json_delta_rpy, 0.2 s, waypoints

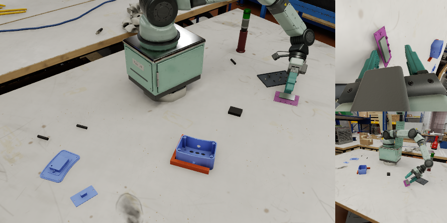R 374 356 48, 35 -63 -70, 34 -61 72, 60. Camera 875 -688 816, -59 48 -65, 63 78 0

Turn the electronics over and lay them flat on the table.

{"arm": {"position": {"x": 3.3, "y": -5.2, "z": -5.0}}}
